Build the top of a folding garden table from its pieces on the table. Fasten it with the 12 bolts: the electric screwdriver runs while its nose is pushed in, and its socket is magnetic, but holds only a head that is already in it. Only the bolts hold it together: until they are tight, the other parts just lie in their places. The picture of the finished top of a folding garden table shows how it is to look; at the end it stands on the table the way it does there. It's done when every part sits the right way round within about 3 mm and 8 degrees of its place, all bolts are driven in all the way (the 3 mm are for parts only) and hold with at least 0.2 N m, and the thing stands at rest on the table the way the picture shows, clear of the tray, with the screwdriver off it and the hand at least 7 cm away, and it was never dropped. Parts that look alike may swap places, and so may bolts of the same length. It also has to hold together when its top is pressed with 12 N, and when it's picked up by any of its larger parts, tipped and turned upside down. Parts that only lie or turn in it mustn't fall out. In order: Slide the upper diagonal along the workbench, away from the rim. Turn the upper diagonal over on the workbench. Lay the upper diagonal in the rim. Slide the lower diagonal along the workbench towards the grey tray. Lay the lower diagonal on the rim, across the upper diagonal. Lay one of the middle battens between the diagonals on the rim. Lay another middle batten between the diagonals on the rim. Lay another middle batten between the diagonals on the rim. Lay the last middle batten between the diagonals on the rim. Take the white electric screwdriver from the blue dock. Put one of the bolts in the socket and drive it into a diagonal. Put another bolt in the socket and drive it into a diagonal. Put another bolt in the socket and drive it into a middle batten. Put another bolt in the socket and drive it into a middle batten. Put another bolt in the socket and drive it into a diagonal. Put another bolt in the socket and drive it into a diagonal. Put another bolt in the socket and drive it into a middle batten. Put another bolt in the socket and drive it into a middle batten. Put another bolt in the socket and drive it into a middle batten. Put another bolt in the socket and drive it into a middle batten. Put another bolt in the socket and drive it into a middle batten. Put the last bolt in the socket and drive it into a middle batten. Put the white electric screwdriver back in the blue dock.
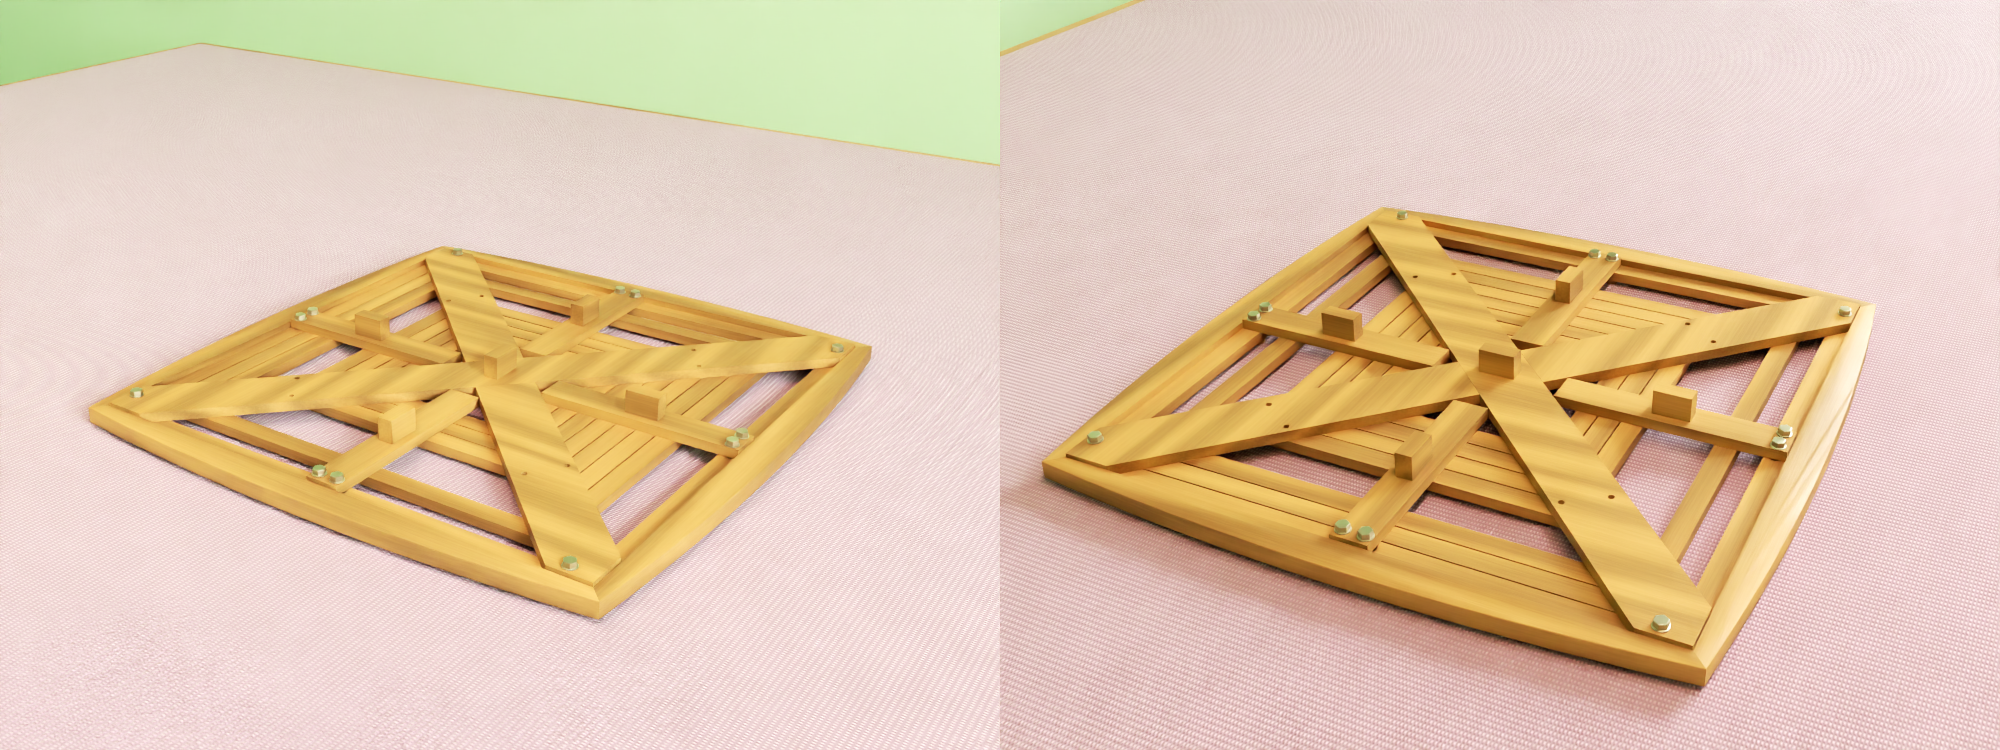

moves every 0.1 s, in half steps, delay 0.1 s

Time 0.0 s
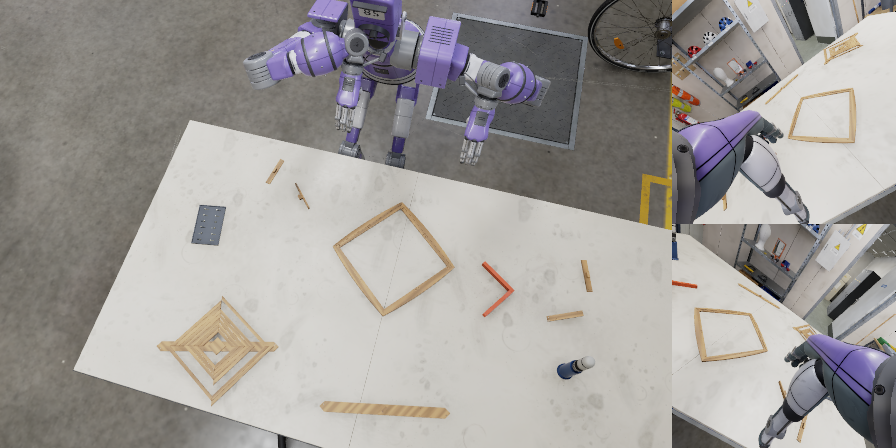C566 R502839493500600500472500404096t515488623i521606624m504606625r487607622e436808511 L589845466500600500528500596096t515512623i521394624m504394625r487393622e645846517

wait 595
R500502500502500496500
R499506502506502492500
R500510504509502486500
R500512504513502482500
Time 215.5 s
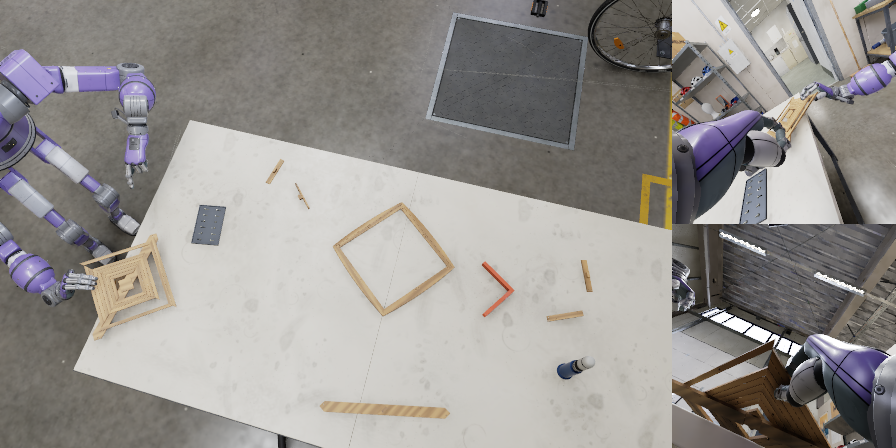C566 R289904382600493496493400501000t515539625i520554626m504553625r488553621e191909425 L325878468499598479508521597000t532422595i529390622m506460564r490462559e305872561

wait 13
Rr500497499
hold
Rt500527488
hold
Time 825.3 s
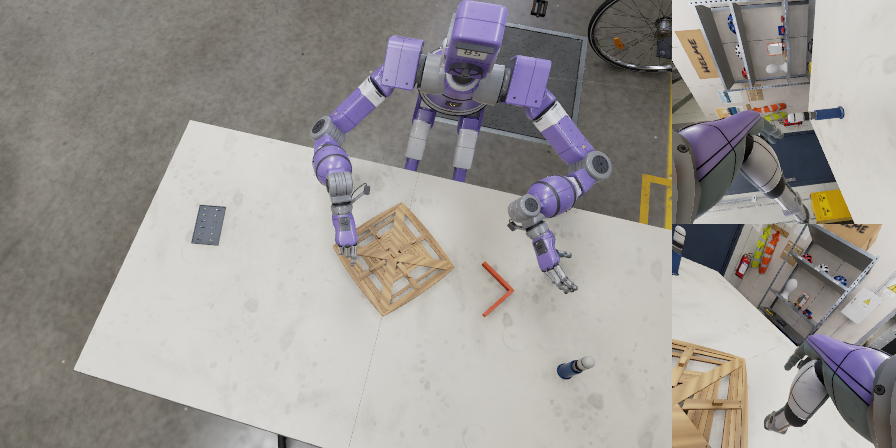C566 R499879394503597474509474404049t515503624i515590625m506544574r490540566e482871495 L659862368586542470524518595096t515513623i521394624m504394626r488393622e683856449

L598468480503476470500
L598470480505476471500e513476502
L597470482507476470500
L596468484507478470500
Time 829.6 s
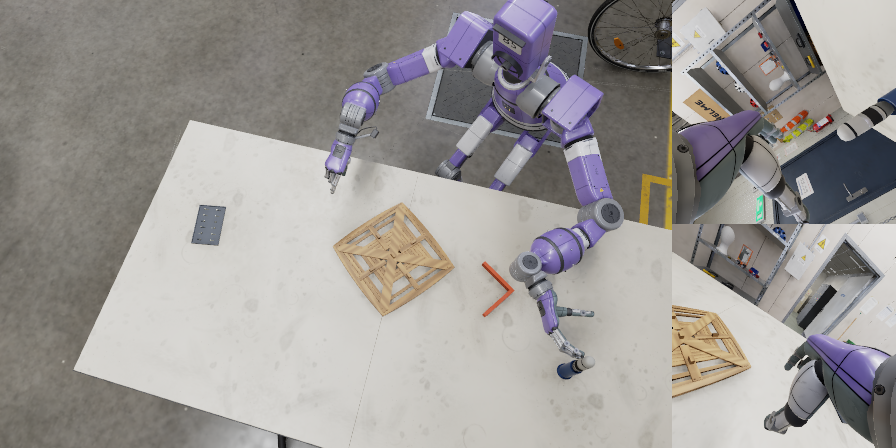C566 R490879455489597477458474413049t515503624i515590625m506544574r490540566e527871550 L649846321589500455545500589096t515513623i521394624m504394626r488393622e678848405

hold
hold
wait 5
L500508500
L500526500
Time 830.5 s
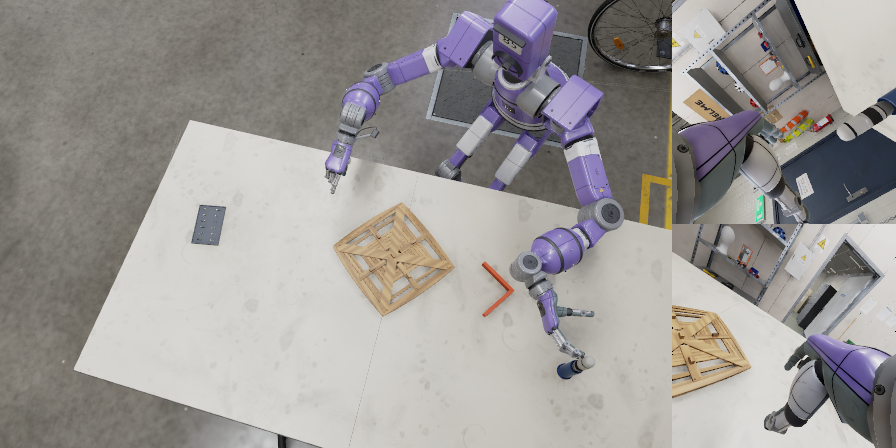C566 R490879455489597477458474413049t515503624i515590625m506544574r490540566e527871550 L649846321589500455545500589096t515513623i521394624m504394626r488393622e678848405

L500550500
L500572500
L500588500
L500596500
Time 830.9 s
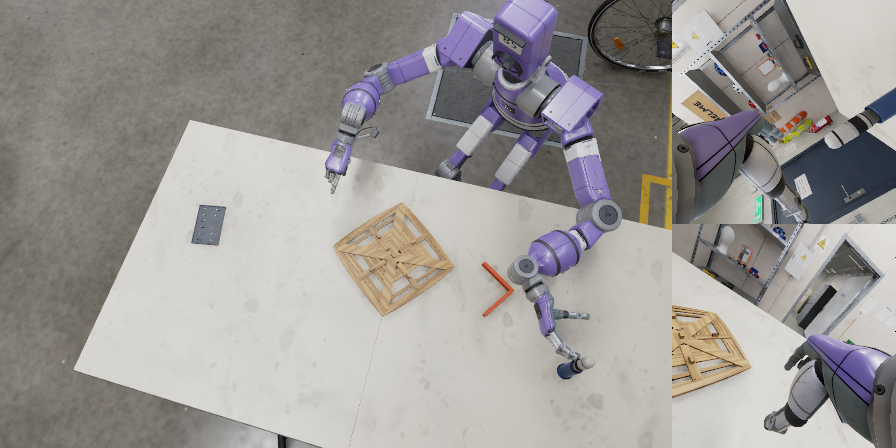C566 R490879455489597477458474413049t515503624i515590625m506544574r490540566e527871550 L649857321589500455545500589096t515513623i521394624m504394626r488393622e677853406

L502596501
L502594501
L502582501498500499500e483526507
L500564500
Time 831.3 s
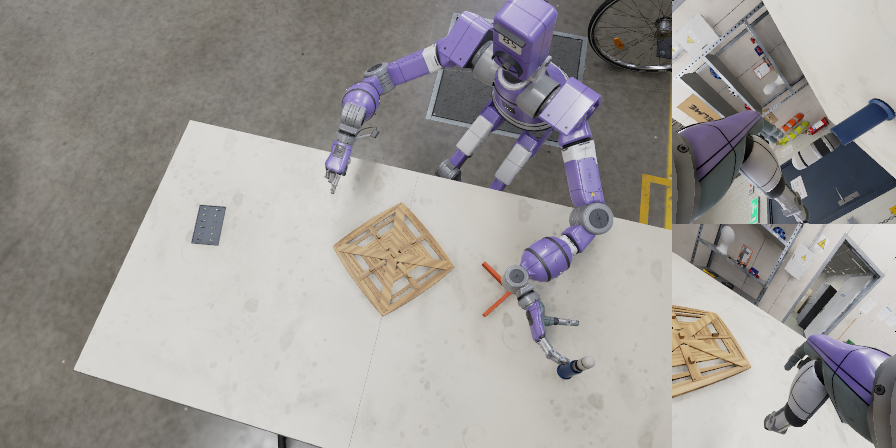C566 R490879455489597477458474413049t515503624i515590625m506544574r490540566e527871550 L649877321589500455545500589096t515513623i521394624m504394626r488393622e674860408

L498540499500500500500
hold
L500504500
hold
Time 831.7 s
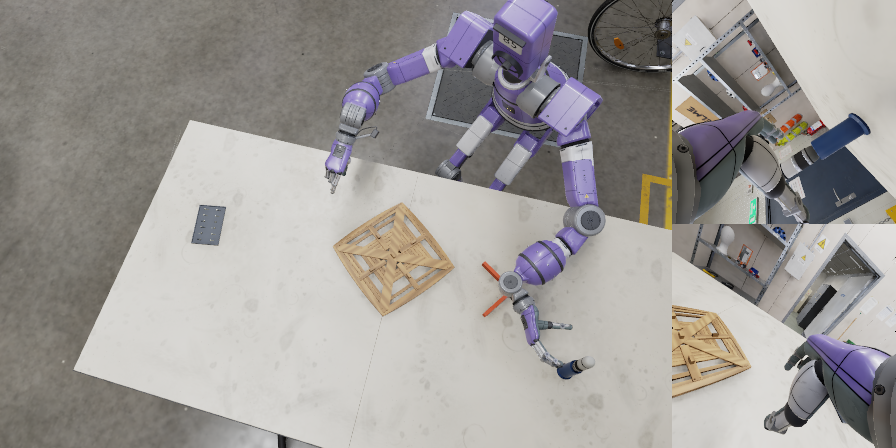C566 R490879455489597477458474413049t515503624i515590625m506544574r490540566e527871550 L649884321590499455545500590096t515513623i521394624m504394626r488393622e672862409

hold
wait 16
L502500496
L513498482
L527496466
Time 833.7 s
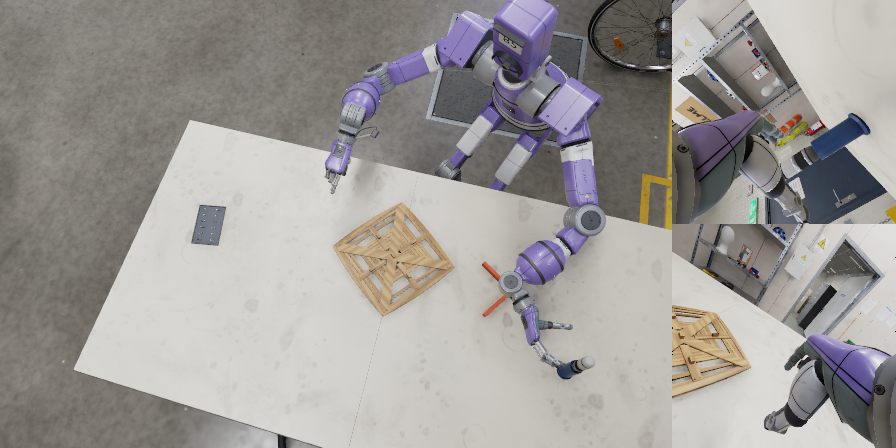C566 R490879455489597477458474413049t515503624i515590625m506544574r490540566e527871550 L649884321589500455545500589096t515513623i521394624m504394626r488393622e673862409

L545494457
L554496457
L561498460
L563500466
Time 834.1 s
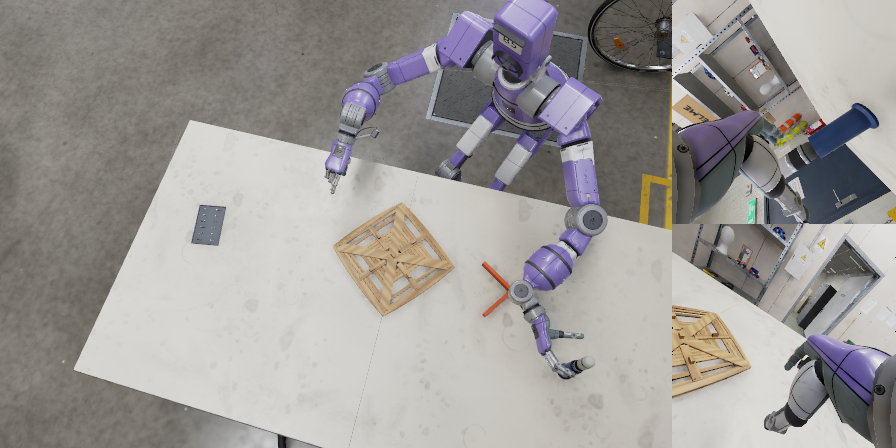C566 R490879455489597477458474413049t515503624i515590625m506544574r490540566e527871550 L657883313590500456545500590096t515513623i521394624m504394626r488393622e673861408

L558500470
L552500474
L541500480
L530502483
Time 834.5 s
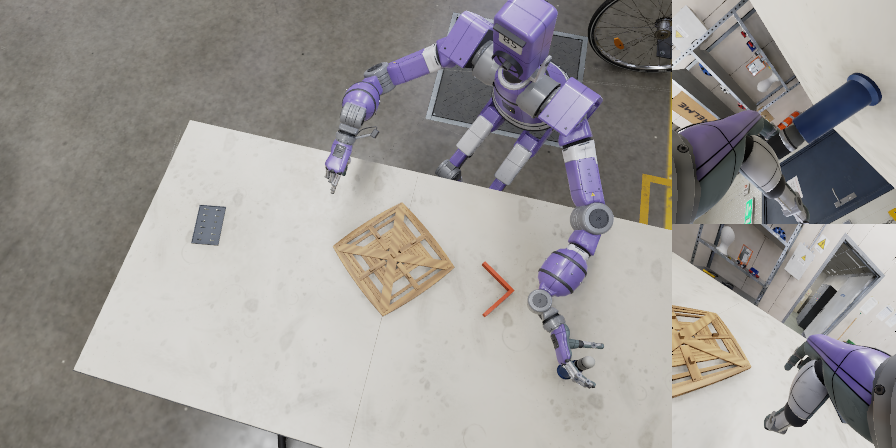C566 R490879455489597477458474413049t515503624i515590625m506544574r490540566e527871550 L670883306589500455545500590096t515513623i521394624m504394626r488393622e677859408

L516500490
hold
L500500500
hold
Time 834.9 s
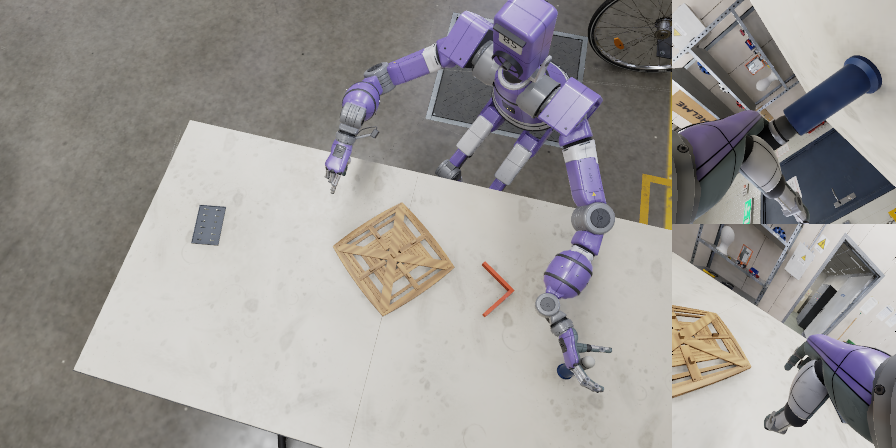C566 R490879455489597477458474413049t515503624i515590625m506544574r490540566e527871550 L673883304589500455545500589096t515513623i521394624m504394626r488393622e677859408

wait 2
Lt501497501i500506502m500501500
Lt507481504i500535500m501520499r500510501
Lt514454500i499563478m501554480r500542496
Lt514434485i499557446m501562454r502566469
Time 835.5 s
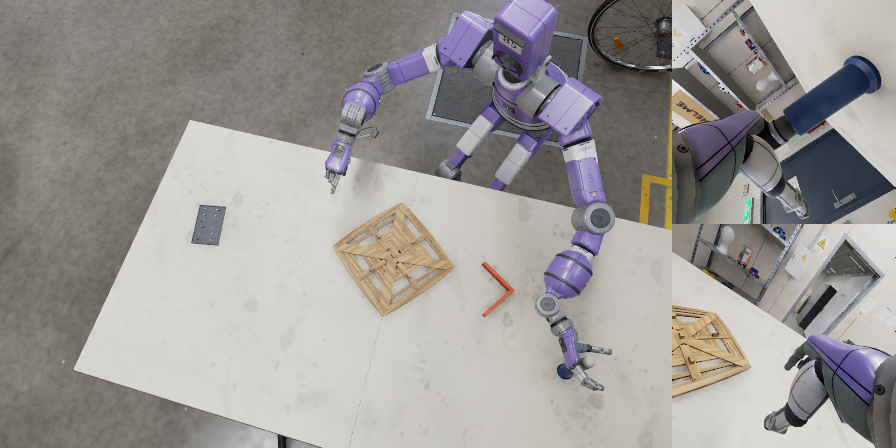C566 R490879455489597477458474413049t515503624i515590625m506544574r490540566e527871550 L673884304589500455545500589076t519502626i521417627m504406625r488399623e677859408

Lt511443478i499526440m501542443r503557444
Lt506468481i500501462m501515462r502527444
Li501496484m500502484r501505470
Lt501493493i501494489m500499491r500499490
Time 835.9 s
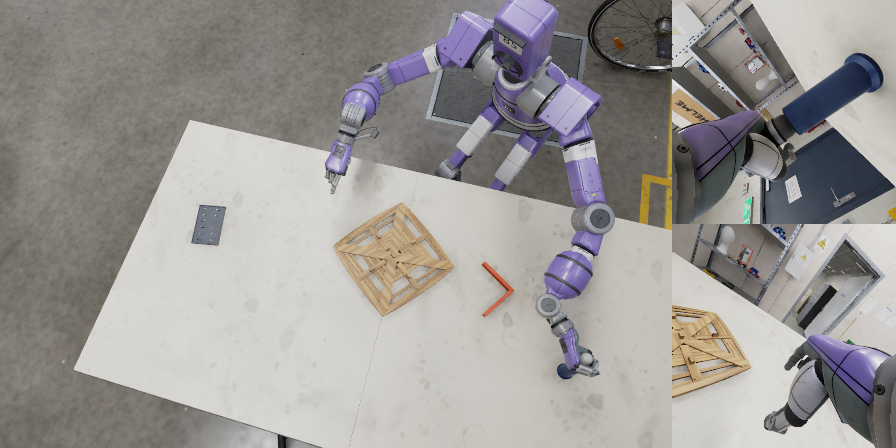C566 R490879455489597477458474413049t515503624i515590625m506544574r490540566e527871550 L674883303590500456544500590000t533442608i520463572m505462574r490465569e677859408

Lt501494495i501493489m500498490r500498491
Lt501497497i501492489m500498489r500498489
Lt500498499i501491488m500497489r500497489
Lt500498498m501496489r500496488
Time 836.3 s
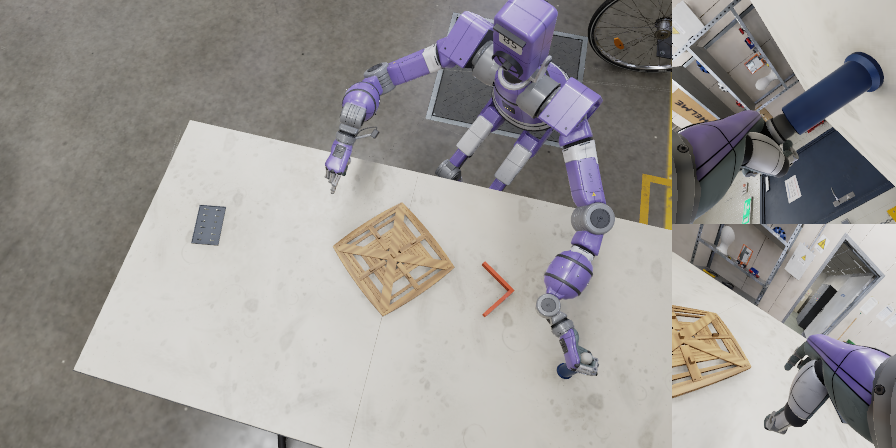C566 R490879455489597477458474413049t515503624i515590625m506544574r490540566e527871550 L674883304590500456544500590000t534440605i520464570m505464571r491466567e677859408

L496492505t500497498i501490488m501495488r499495488
L496476505m500494488r499495487
L497452505i500489488m500493488r499494487
L497428505m500492488r499493487e531464495
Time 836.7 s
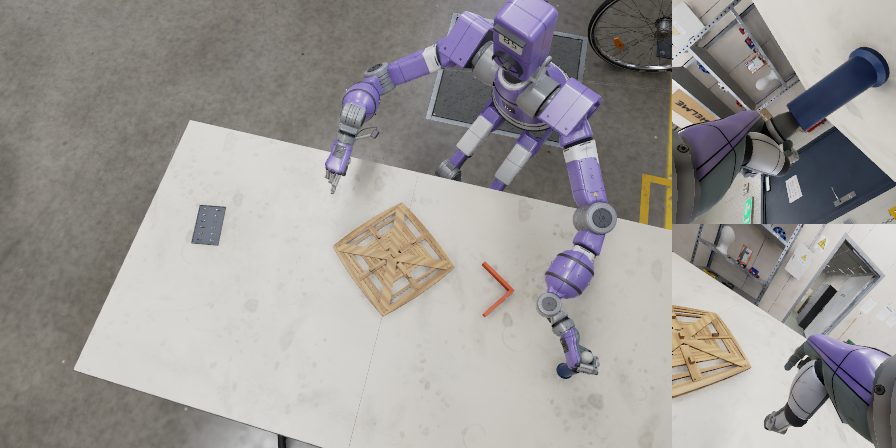C566 R490879455489597477458474413049t515503624i515590625m506544574r490540566e527871550 L673881304590499456544500590000t534440604i520464569m506465569r490467566e678858408

L504412502r499493487
L503406499
L501414498r500493486
L498426499
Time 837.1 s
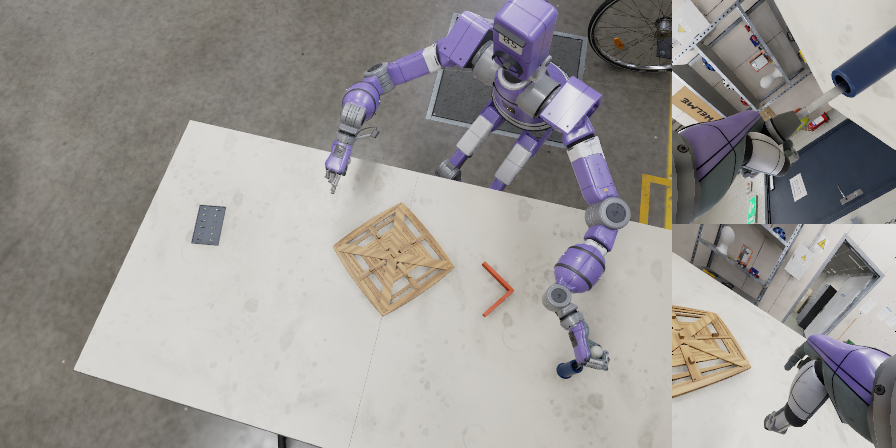C566 R490879455489597477458474413049t515503624i515590625m506544574r490540566e527871550 L674861304589499455545500589000t534440604i520465569m506465569r490467565e685849407

L500448500
hold
L501494498
hold
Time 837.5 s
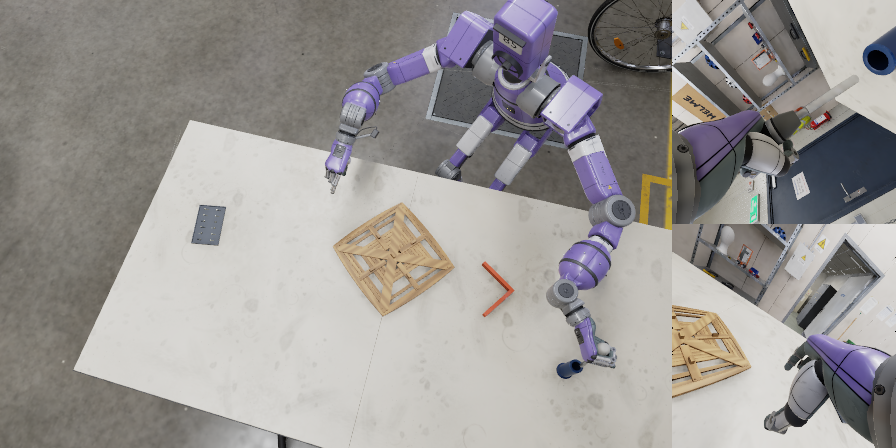C566 R490879455489597477458474413049t515503624i515590625m506544574r490540566e527871550 L674854304589499455545500589000t535440604i520465569m506465569r491467564e686847407

Lm500491490
hold
hold
L499500502501500503500
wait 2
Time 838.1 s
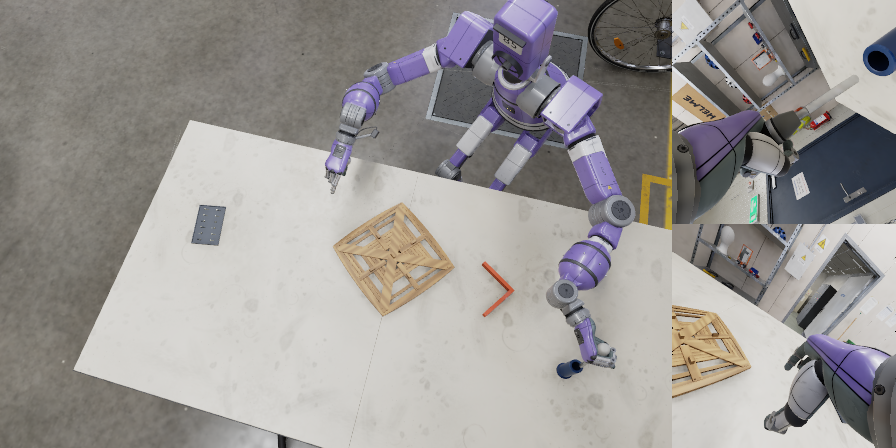C566 R490879455489597477458474413049t515503624i515590625m506544574r490540566e527871550 L673854304589500455545500589000t535440604i520465569m506465569r491467564e686847407

Lr499493486
hold
hold
L500498500
Lm500491491
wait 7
Li501488490
Lm499492489
hold
hold
hold
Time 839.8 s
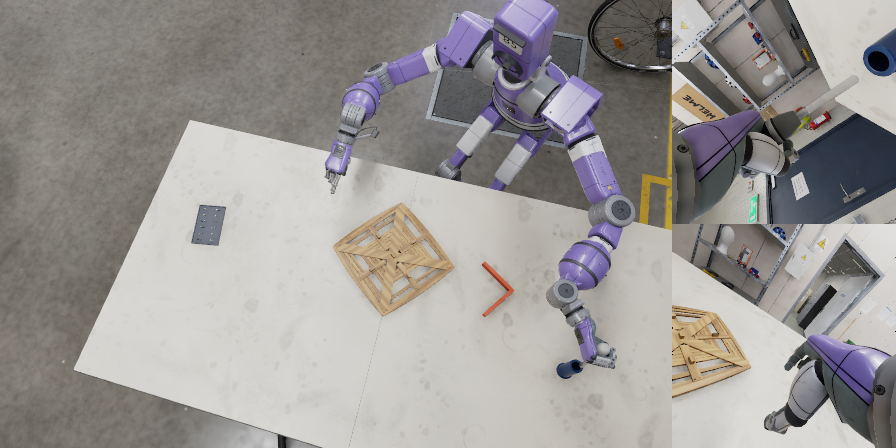C566 R490879455489597477458474413049t515503624i515590625m506544574r490540566e527871550 L673854304589500455545500589000t535440604i520465569m505465570r491468564e686847407

hold
Lm500491490
hold
hold
hold
Lm501491490
Lr500493486
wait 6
Lm500491491
hold
hold
hold
Lm499491490
hold
hold
hold
hold
hold
Lm500491490
hold
hold
hold
Lr499493485
hold
hold
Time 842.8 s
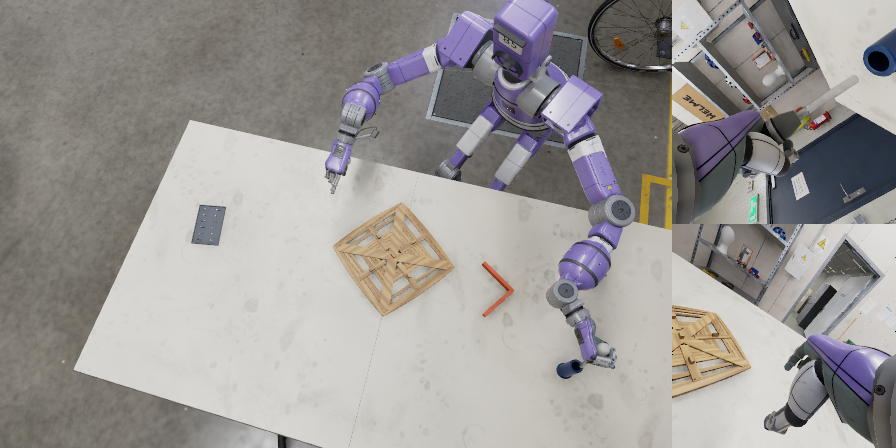C566 R490879455489597477458474413049t515503624i515590625m506544574r490540566e527871550 L673854304589500455545500589000t535440604i520464569m505465569r491468564e686847407

hold
Lm501491490
hold
hold
Lr499492486
Lm500491490
hold
hold
Li500488490
hold
hold
hold
Li501488490
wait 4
Lm499491490r500492487
hold
hold
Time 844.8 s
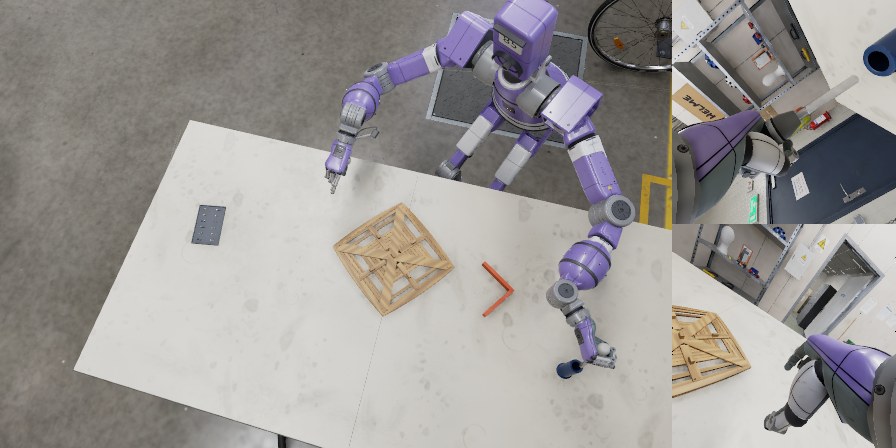C566 R490879455489597477458474413049t515503624i515590625m506544574r490540566e527871550 L673854304589500455545500589000t535439604i519464569m505465569r491468564e686847407

hold
Lm500491490
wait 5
Li502488490m501491490
hold
hold
hold
hold
Li501488490r499493486
hold
hold
Lm499491490
hold
hold
hold
Li500488490
hold
hold
hold
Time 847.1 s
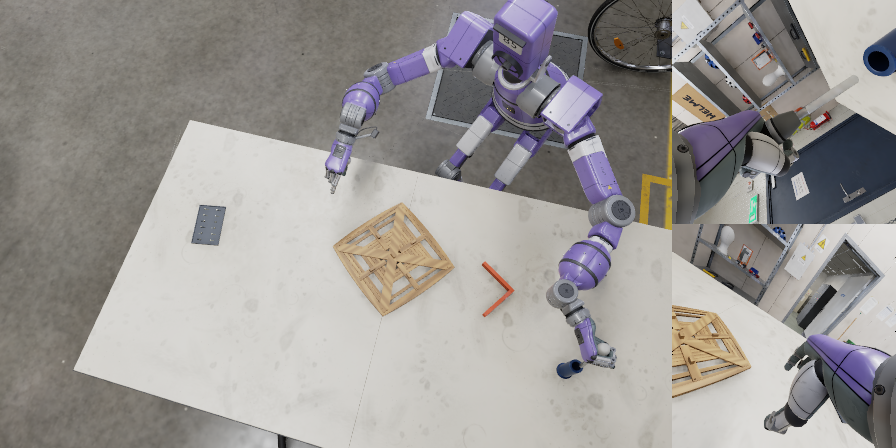C566 R490879455489597477458474413049t515503624i515590625m506544574r490540566e527871550 L673854304589500455545500589000t535439604i520464569m506465569r491468564e686847407

hold
hold
hold
Lm501491491
hold
Li501488489
hold
hold
hold
Li502488490
hold
Lm500491490
hold
hold
Lm499491491
hold
hold
hold
Li501488490
hold
Lm500491490
hold
hold
hold
Li500488489
hold
hold
hold
Li501488490m501491490
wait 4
Lm500491490
hold
hold
hold
Li502488490
hold
hold
hold
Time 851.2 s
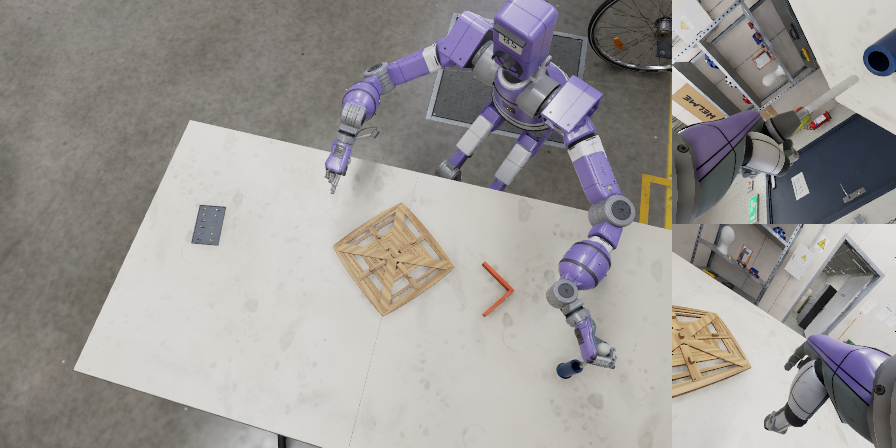C566 R490879455489597477458474413049t515503624i515590625m506544574r490540566e527871550 L673854304589500455545500589000t535439604i519464569m506465569r491468564e686847407

hold
Li501488490
Lm499491491
hold
hold
hold
hold
hold
Lm500491491
hold
hold
hold
hold
hold
hold
hold
hold
Lm501491491
Li500488490
hold
hold
Lt500497499
Lm500491490
hold
Lt499497498i501488490
hold
hold
hold
hold
hold
Li502488489
Lm499491491
hold
hold
hold
hold
hold
hold
hold
Lm500491490
Li501488490
hold
hold
Lm501491491
hold
hold
hold
hold
Lm500491491
hold
hold
hold
hold
hold
Lm499491491
hold
hold
hold
Lm500491491
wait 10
Lm501491491
hold
hold
Li501489489
Lm500491491
hold
hold
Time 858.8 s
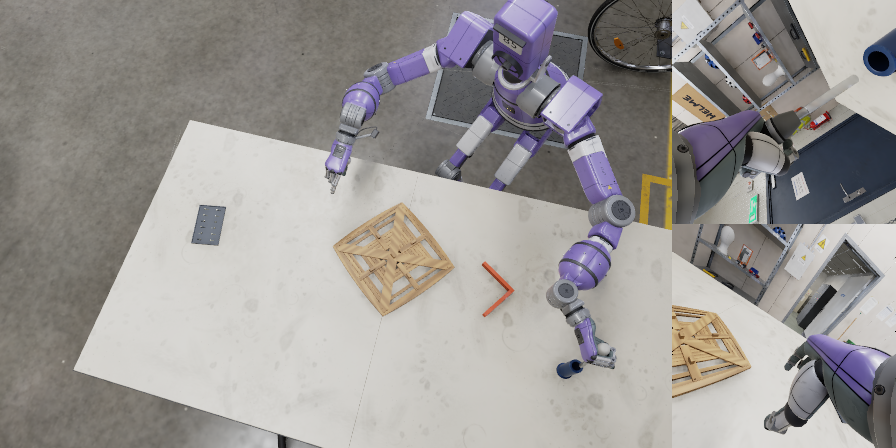C566 R490879455489597477458474413049t515503624i515590625m506544574r490540566e527871550 L674854304589500455545500589000t535438604i520464569m505465569r491468564e686847407

hold
hold
hold
hold
hold
Lm499491491
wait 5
Lm500491491
hold
hold
Li501488490r500492487
hold
hold
hold
Lm501491490
hold
hold
hold
Lm500491491
Lr499492486
hold
hold
hold
Li502488490
hold
hold
Lm499491491
hold
hold
hold
hold
Rt500498500i500503500 Li501489489
Rt500493500i500509500 Lm500491491
Rt500488500i500513499
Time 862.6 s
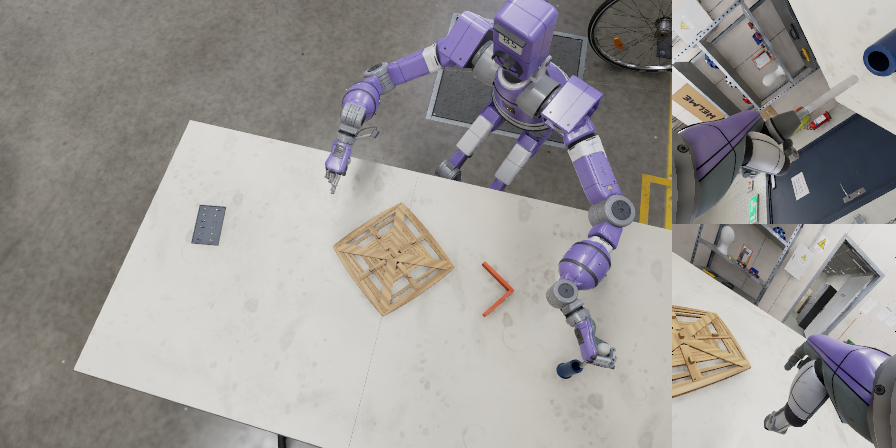C566 R490879455489597477458474413050t515503624i515591625m506544574r490540566e527871550 L673854304589500455545500589000t535438604i520464569m505465569r491468564e686847407

Rt500487499i500511498
hold
hold
hold
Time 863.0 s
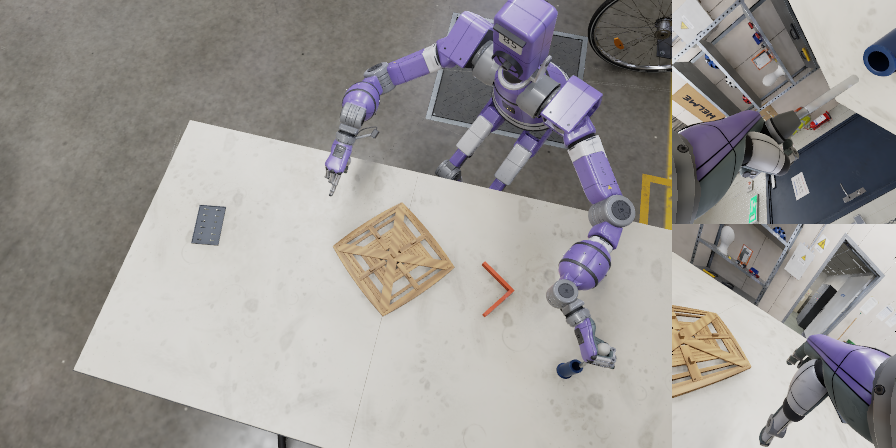C566 R490879455489597477458474413069t515489623i515602625m506544574r490540566e527871550 L674854304589500455545500589000t535438604i520464569m505465569r491468564e686847407

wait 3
Li501488490 B500499501
B502496504
B505491510
B508485516
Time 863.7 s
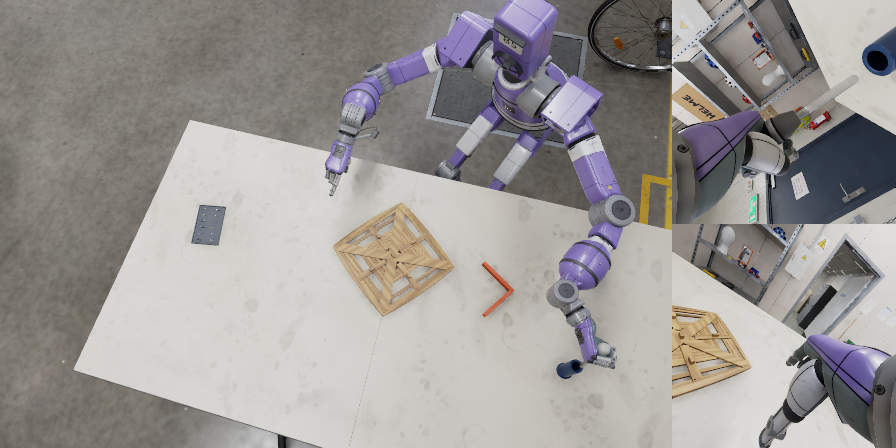C566 R490879454489597477459474413070t515488623i515601625m506544574r490540566e525871550 L674854305590500456544500590000t535438604i520464569m505465569r491468564e685847408

Lm501491491 B511480521
Lr499493486 B513475525
B515471530
B518468535
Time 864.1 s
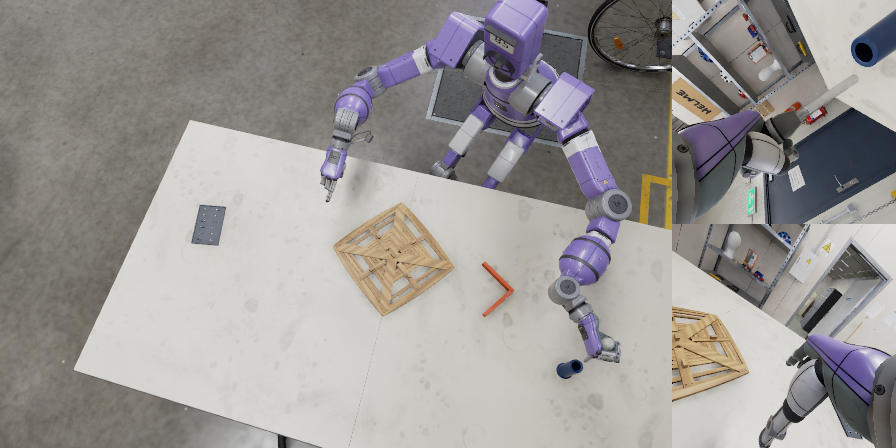C566 R485879447490597476464474410070t515488623i515601625m506544574r490540566e513871544 L679854310592500462538500592000t535438604i520464569m506465569r491468564e683847414

Lm500491491 B519466538
B521464540
B521462540
B521463539
